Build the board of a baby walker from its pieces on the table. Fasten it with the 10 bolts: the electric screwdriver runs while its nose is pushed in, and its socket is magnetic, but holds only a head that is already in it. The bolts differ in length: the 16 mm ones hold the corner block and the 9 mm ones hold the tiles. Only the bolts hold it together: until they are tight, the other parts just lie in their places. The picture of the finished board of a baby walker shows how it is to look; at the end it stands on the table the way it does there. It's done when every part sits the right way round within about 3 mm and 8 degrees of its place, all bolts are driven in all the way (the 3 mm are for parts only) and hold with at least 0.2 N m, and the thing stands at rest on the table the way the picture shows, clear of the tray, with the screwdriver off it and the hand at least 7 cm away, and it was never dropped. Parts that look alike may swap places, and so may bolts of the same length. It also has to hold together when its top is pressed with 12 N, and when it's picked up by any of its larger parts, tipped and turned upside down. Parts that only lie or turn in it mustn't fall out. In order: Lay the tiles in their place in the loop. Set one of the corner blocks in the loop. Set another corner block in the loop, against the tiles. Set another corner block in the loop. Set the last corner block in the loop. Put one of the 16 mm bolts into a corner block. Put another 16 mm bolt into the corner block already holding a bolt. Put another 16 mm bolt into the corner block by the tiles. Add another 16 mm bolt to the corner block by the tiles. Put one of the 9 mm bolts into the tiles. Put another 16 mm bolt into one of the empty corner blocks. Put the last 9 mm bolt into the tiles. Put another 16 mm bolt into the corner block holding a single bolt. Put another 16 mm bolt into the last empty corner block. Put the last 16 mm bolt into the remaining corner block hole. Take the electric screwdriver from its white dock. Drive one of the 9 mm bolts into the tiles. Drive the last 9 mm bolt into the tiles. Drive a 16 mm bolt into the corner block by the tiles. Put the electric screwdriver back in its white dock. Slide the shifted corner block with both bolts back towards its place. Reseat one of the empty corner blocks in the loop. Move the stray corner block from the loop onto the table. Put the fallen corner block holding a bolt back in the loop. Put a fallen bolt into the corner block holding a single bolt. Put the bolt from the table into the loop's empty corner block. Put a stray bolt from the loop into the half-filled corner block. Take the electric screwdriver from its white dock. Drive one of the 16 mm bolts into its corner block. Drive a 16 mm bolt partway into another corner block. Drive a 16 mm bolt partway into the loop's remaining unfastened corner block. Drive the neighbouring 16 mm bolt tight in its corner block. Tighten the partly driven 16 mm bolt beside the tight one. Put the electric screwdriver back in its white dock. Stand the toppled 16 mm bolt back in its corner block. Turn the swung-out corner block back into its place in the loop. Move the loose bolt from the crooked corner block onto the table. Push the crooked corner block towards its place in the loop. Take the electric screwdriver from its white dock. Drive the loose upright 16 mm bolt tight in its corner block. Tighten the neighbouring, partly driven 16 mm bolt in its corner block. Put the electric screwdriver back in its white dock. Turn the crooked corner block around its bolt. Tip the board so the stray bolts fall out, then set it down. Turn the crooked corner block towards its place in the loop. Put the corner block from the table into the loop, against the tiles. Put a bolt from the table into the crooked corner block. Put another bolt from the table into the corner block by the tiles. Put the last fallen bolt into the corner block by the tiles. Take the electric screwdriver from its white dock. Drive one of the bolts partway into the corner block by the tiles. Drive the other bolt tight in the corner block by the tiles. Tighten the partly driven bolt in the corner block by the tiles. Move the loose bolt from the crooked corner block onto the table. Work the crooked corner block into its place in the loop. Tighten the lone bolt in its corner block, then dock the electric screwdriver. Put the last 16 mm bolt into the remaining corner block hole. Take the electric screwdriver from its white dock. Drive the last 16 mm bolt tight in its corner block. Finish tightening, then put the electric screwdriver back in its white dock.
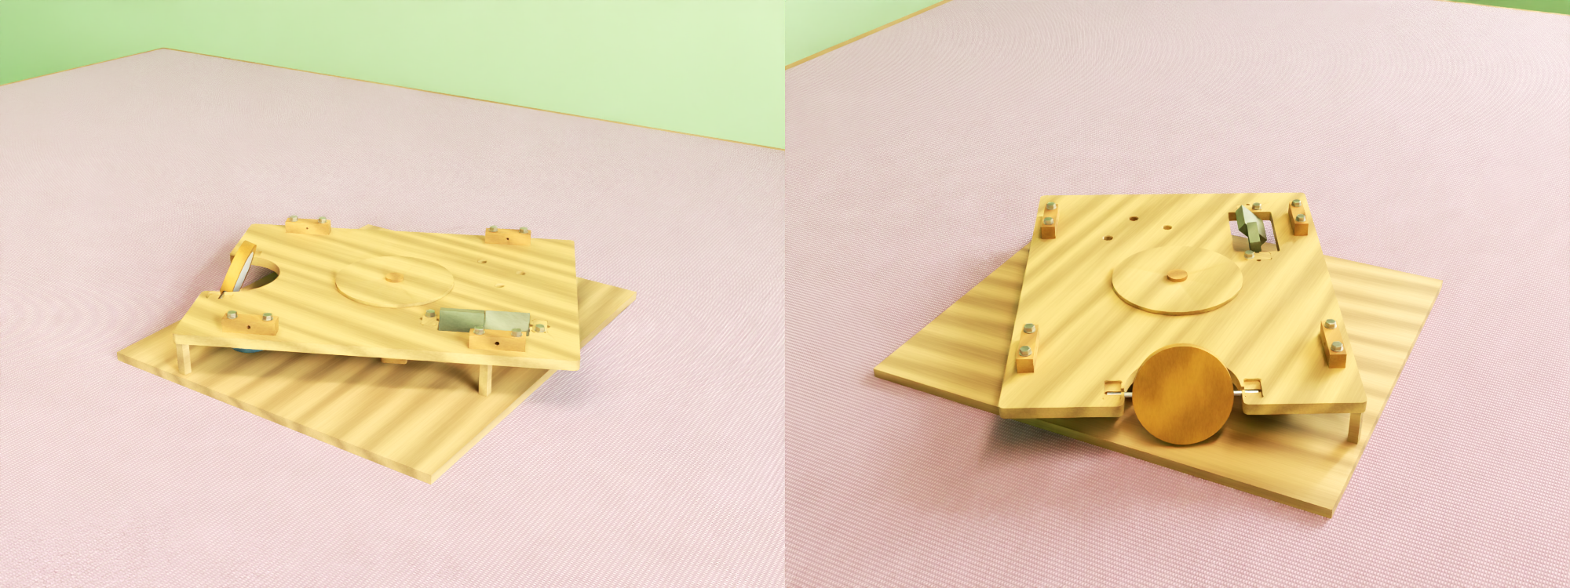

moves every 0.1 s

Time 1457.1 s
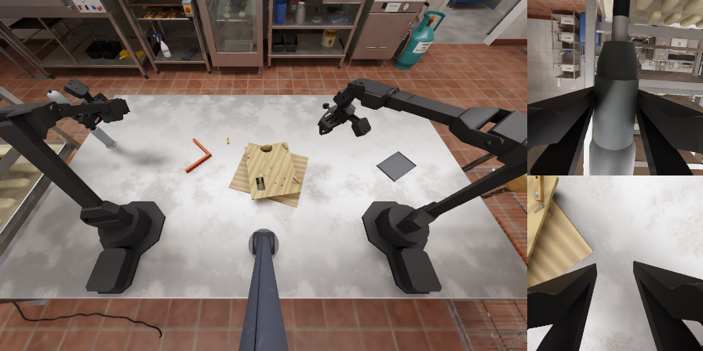C560 R556634370487598518574498567030 L313625382402518501499503400029 E500560

L501527503
L501519503
L501513504
L501509503
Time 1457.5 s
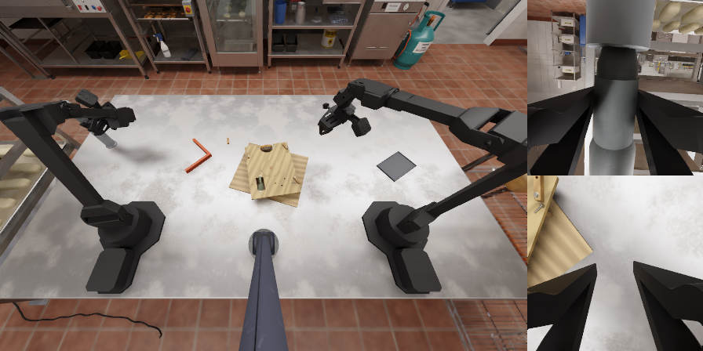C560 R556634370487598518574498567030 L313633382402518501499503400029 E500560

L501507503
L501504503
hold
hold
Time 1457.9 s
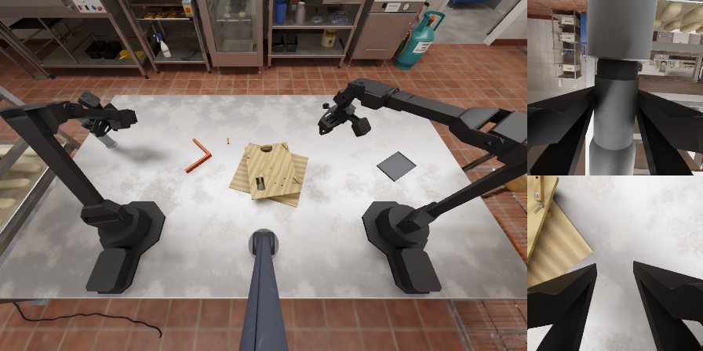C560 R556634370487598518574498567030 L313634383401517502499503400029 E500560

hold
hold
hold
hold
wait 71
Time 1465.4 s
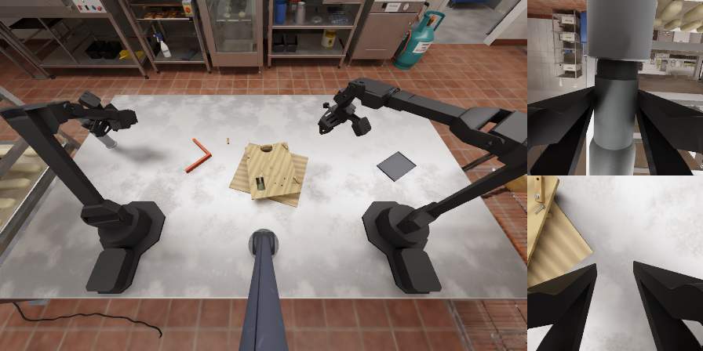C560 R556633371486597518574498567030 L313634383401516502498502400029 E500560

hold
hold
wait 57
L500502502502501499527
R497492502503499501500 L500498503
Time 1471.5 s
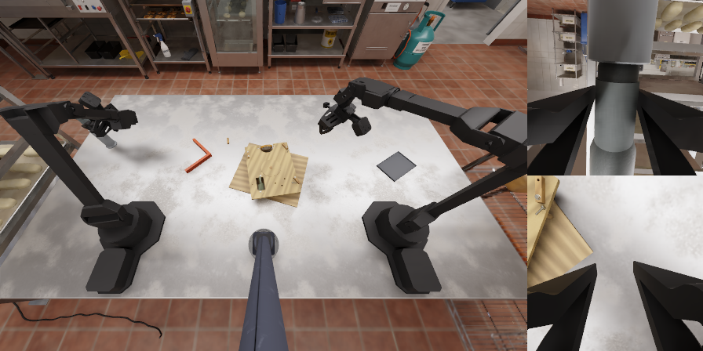C560 R556633371486597518574498567030 L314635383401517503498503400037 E500560

R495495503502496500500 L500491503503500500500
R493496503502492499500 L500487502
R490497503502487498500
R488496503502483497500
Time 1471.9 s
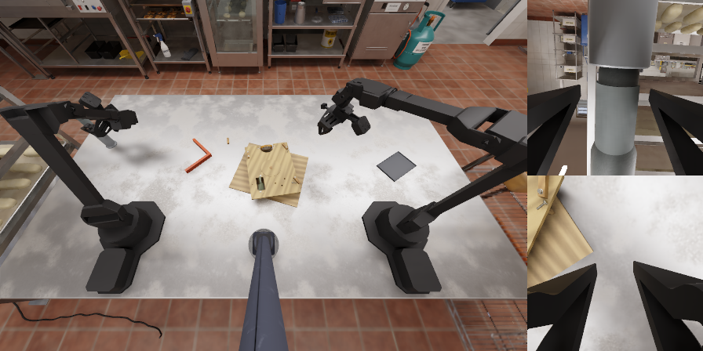C560 R555634371487598517567496574030 L314635383402517502498502400056 E500560

R486495503503480497500
R485495503503479497500 L504485502
R485496503503478497500 L509482500503499502500
R486496503503478497500 L520481500504499501500
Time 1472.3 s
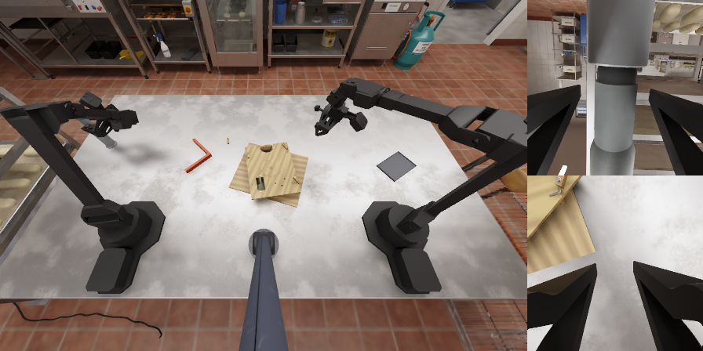C560 R551635371488598515547492588030 L315635382401517501499502400056 E500560

R486497503503477497500 L533480501506500500500
R485497503503478497500 L545483503509499496500
R485497503503478497482 L554488503513499492500
R484497502503478497500 L554493502516498487500
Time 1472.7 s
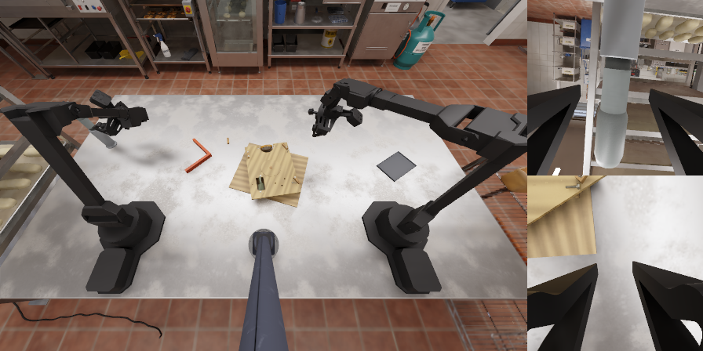C560 R547636371488598514523489597024 L329634383403522502500508400056 E500560

R484497502503477497500 L550495502518497484500
R484497501502477497500 L543498502518496482500
R485497501502477497500 L540499503518496481460
R485497501502478497500 L540500504518496481460
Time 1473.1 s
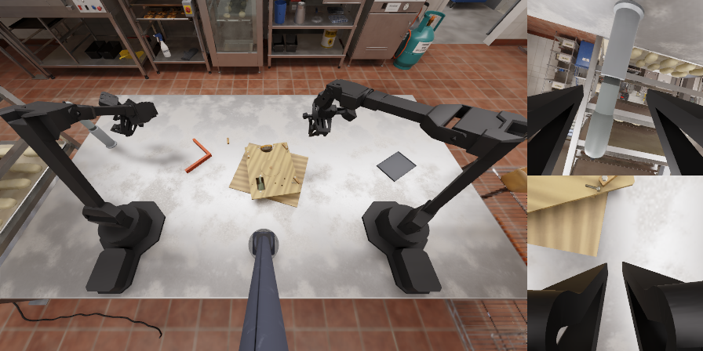C560 R543638370490599512496488599012 L343637383408540502507523403047 E500560

R485497501503478497500 L542500505518496480463
R485497500503478497500 L544499506518495480500
R484497500503477498500 L545498505517495480500
R484497500502477498500 L547498504517495479500
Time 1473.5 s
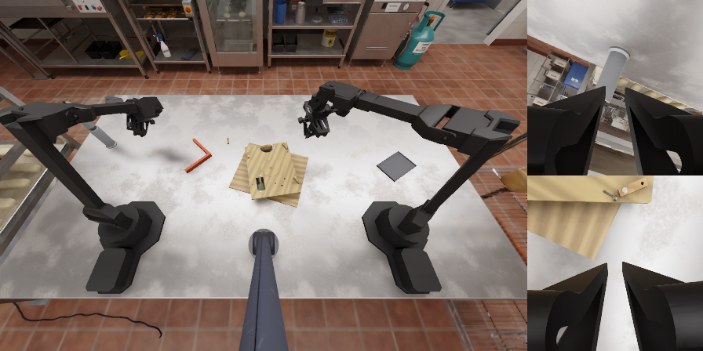C560 R539639370491599510470487595012 L356641383418557504519534408015 E500560

R484497501502477498500 L549497503516495479500
R484497501502478498500 L551496503516495478500
R484497500502478498500 L553494503515495478500
R484497500502477498500 L555492503515495478500
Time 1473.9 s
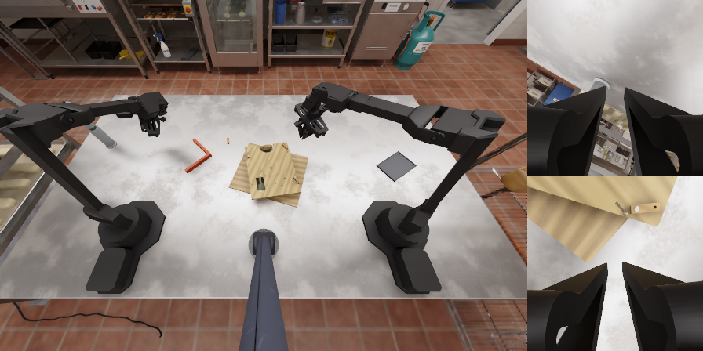C560 R535641369492599509446489584012 L371644382433573508533540415015 E500560

R485497500502477498500 L557491503514495477500
R485498500502477498500 L558489502513495477500
R485497499502478498500 L558487500512494476500
R485498499502478498500 L559486498511494476500
